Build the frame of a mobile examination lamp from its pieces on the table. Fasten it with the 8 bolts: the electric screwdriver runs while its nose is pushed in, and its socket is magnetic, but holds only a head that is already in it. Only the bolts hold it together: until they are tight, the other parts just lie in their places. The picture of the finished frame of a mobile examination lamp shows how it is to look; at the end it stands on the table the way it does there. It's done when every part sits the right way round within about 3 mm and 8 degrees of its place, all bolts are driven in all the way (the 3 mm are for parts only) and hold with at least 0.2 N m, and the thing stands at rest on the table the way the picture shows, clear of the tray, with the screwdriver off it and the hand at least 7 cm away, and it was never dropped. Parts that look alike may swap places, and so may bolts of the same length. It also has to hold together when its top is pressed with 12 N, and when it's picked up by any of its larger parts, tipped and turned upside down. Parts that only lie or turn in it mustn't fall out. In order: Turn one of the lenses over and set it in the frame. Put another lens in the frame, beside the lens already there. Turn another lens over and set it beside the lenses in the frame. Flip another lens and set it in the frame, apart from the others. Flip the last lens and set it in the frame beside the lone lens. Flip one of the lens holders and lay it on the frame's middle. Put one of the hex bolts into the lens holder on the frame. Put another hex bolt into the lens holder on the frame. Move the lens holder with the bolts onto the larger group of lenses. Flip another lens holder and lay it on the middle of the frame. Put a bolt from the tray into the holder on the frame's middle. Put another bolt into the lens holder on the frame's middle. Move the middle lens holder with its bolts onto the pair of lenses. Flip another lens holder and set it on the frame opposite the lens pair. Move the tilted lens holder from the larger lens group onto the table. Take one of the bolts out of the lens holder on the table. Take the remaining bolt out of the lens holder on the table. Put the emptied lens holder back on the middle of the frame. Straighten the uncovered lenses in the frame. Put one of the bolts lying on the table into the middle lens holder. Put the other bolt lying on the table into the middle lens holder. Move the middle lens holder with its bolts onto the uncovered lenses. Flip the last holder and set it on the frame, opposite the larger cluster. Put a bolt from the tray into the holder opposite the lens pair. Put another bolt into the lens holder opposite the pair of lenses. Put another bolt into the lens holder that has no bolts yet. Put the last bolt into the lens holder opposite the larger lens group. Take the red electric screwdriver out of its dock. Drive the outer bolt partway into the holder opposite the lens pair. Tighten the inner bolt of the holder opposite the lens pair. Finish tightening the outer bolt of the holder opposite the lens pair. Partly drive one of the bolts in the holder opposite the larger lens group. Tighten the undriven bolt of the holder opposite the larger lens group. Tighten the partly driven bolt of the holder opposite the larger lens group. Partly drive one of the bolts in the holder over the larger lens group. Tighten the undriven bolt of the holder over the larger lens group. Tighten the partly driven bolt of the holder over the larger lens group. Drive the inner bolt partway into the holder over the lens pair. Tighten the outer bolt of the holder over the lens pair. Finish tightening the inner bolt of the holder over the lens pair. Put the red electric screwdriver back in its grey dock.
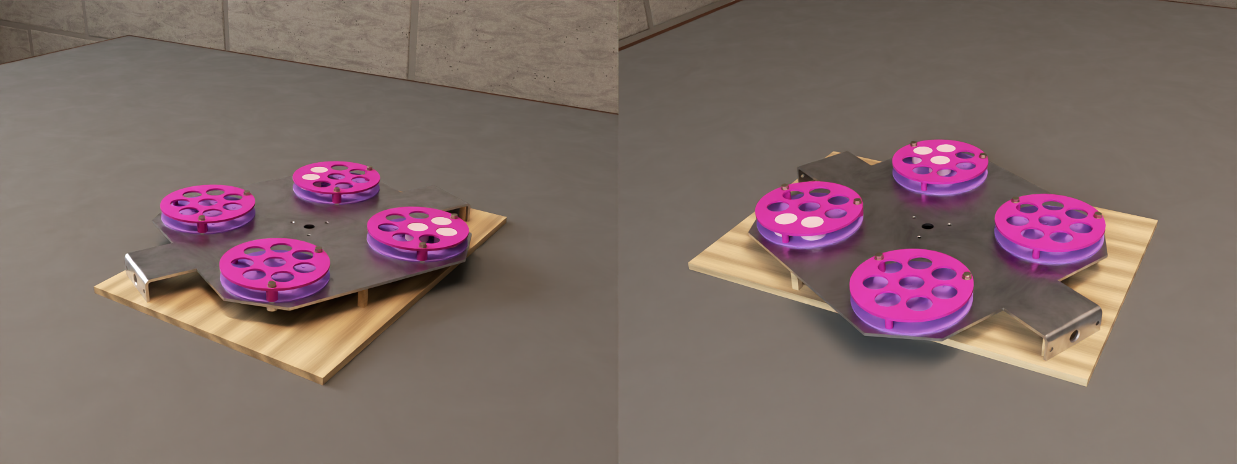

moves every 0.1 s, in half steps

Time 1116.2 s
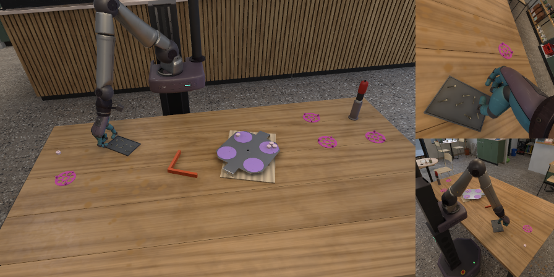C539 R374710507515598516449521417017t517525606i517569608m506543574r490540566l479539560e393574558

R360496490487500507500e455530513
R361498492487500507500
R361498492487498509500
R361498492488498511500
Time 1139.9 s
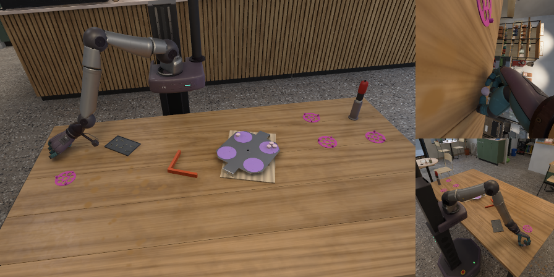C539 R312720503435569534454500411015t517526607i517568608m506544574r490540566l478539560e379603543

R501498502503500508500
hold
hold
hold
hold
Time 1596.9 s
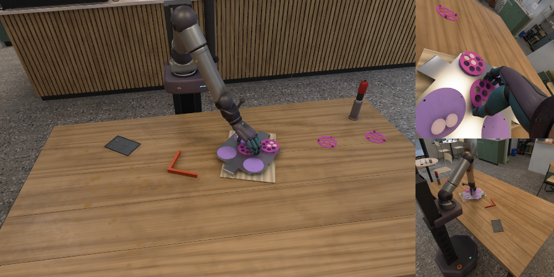C539 R536711494503600502580499439081t515500625i521594625m504596625r488592622l473593608e473583530

Rt501506501r500499500
Rt500507501i500496501m500497500l500498501
Rm500497500
hold
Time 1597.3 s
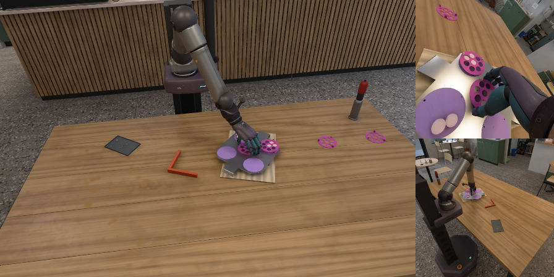C539 R536711494503600502580499439080t516500625i521594626m504596625r488591621l473591609e473583530

hold
hold
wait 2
Ri499496500
hold
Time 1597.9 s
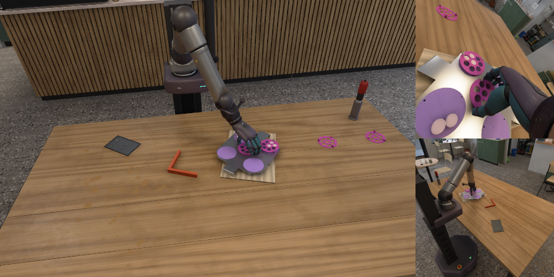C539 R536711494503600502580499439080t516500625i521594626m504596625r488591621l473591609e473583530

hold
Rt499508500
hold
hold
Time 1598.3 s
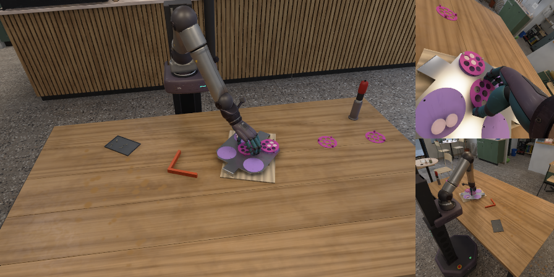C539 R536711494503600502580499439080t515500625i520594625m504596625r487591621l473591609e473583530

hold
Rt500507501
hold
hold
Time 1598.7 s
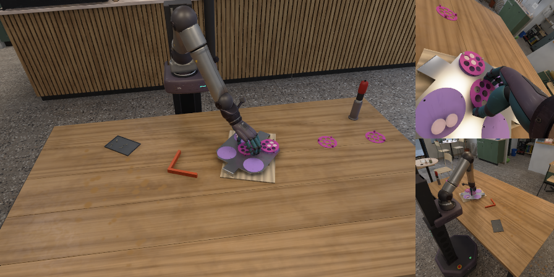C539 R536711494503600502580499439080t515500625i520594625m504596625r487591621l473591609e473583530

hold
hold
hold
Rt500508501
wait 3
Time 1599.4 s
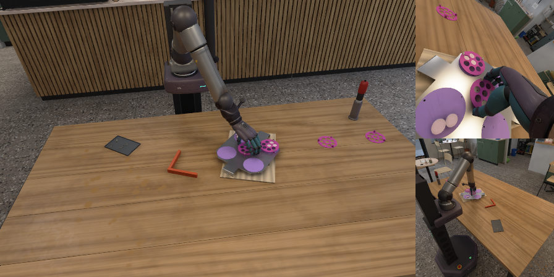C539 R536711494503600502580499439080t515500625i520594625m504596625r487591621l473591609e473583530

hold
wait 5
R498496501
R498492501
R498486501
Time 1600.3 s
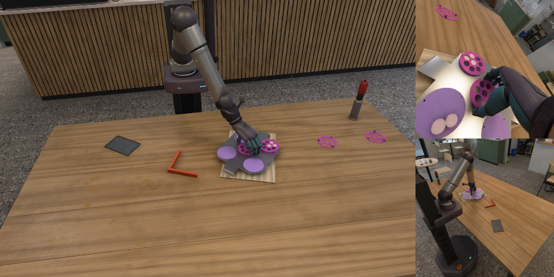C539 R536711494503600502580499439080t515500625i520594625m504596625r487591621l473591609e473583530

R498478504500498500500
R497468507500494500500
R495460511500490500500
R496456518500484500500
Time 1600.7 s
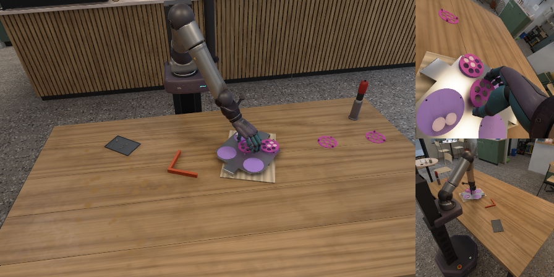C539 R536707494503600502581499441080t515500625i520594625m504596625r487591621l473591609e469581531

R493454525500478500500
R493458535499468498500
R492464540499462498500
R492472543499458498500
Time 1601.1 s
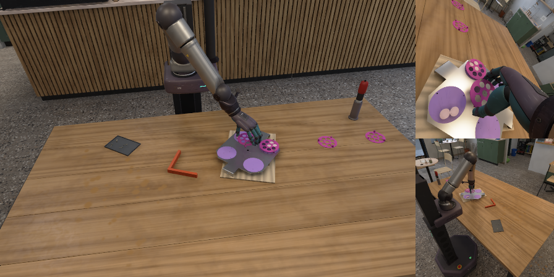C539 R535700499502600503589499454080t515500625i520594625m504596625r487591621l473591609e457580531

R492478543499456498500
R491486546499456498500
R491490546499454498500
R490498544500454497500
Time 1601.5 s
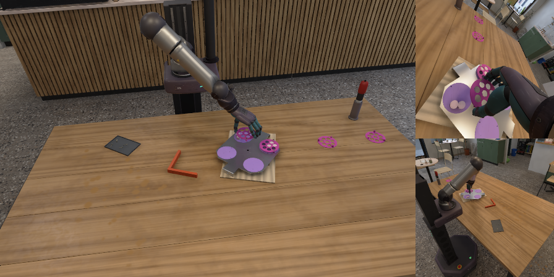C539 R534698506502600502597498476080t515500625i520594625m504596625r487591621l473591609e442588527

R490506544500454497500
R489514543500456497500
R489520543499458498500
R488524538499462498500
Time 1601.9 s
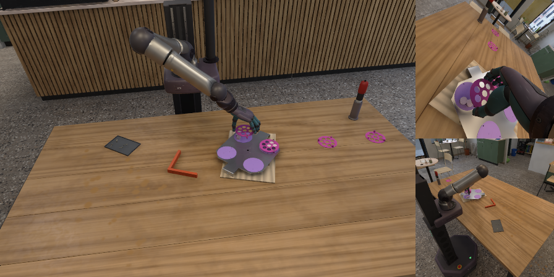C539 R533700513502600503600498501080t515500625i520594625m504596625r487591621l473591609e431600523

R490526534499466498500
R493522525499474498500
R496518518500482500500
hold
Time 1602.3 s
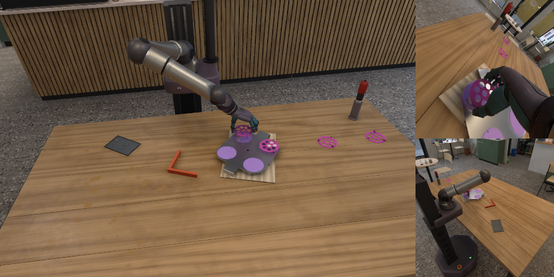C539 R532703517503600502599497515080t515500625i520594625m504596625r487591621l473591609e428608520

R497506507
R498502504502498499500
R498500504
hold
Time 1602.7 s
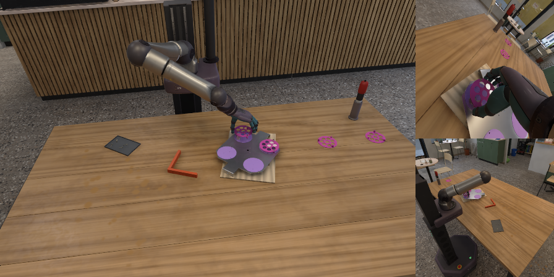C539 R531704518502600503598497518080t515500625i520594625m504596625r487591621l473591609e428610520

R500498503500500500500
hold
hold
hold
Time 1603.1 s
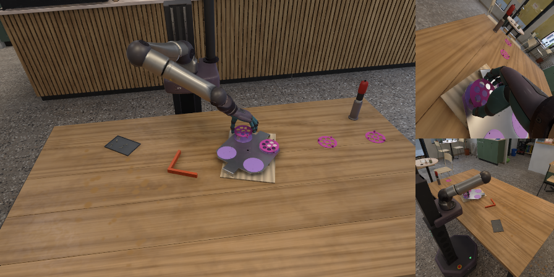C539 R531704518503600503598497519080t515500625i520594625m504596625r487591621l473591609e428610520

hold
hold
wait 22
Ri501496501
hold
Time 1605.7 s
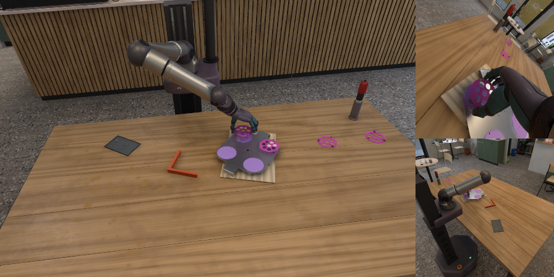C539 R531704518503600503598497519080t515500625i521594626m504596625r487591621l473591609e428609520

Ri500496500
hold
hold
hold
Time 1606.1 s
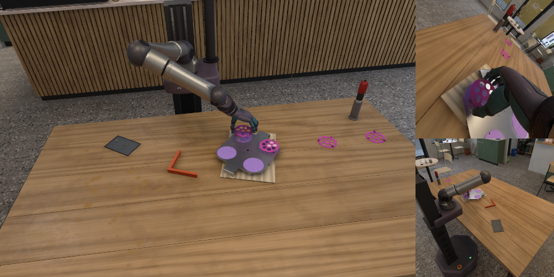C539 R531704518503600503598497519080t515500625i521594625m504596625r487591621l473591609e428609520

hold
hold
Rt501507501
hold
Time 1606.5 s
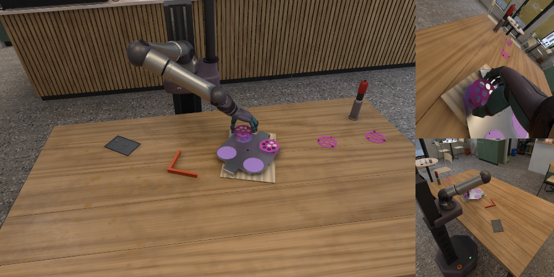C539 R531704518503600503598497519080t515500625i521594625m504596625r487591621l473591609e428609520

Rr500499500
hold
Rt500508501
Rr500499500
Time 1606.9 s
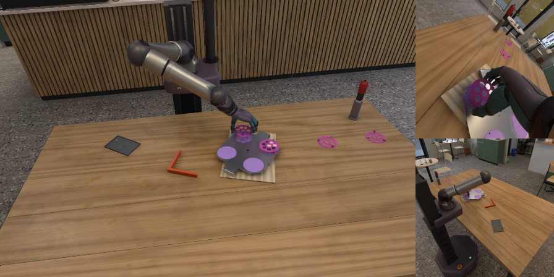C539 R531704518503600503598497519080t516500625i521594625m504596625r487591621l473591609e428609520

hold
R498500501
R498502501499500498500
R498508501498500497500
